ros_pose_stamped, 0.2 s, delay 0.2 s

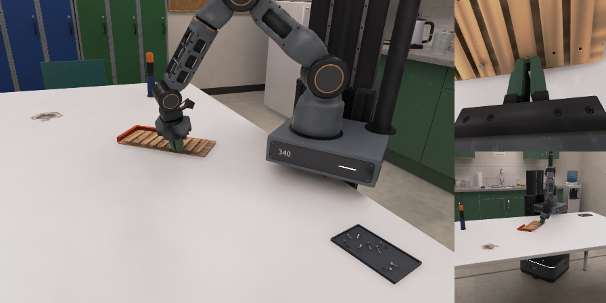R 206 -400 31, -32 -7 -94, -22 98 0, 6. Base. Camera 1028 218 469, -81 -43 -41, -48 88 3
pose: {position: {x: 0.2065, y: -0.3996, z: 0.0306}, orientation: {x: 0.108, y: -0.980, z: 0.019, w: 0.165}}
gripper: {position: 0.0060}
base: {forward: 0.0000, left: 0.0000, turn_left: 0.000}

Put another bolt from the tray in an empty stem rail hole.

pose: {position: {x: 0.2058, y: -0.3990, z: 0.0296}, orientation: {x: 0.108, y: -0.980, z: 0.018, w: 0.165}}
gripper: {position: 0.0210}
base: {forward: 0.0002, left: 0.0000, turn_left: 0.000}
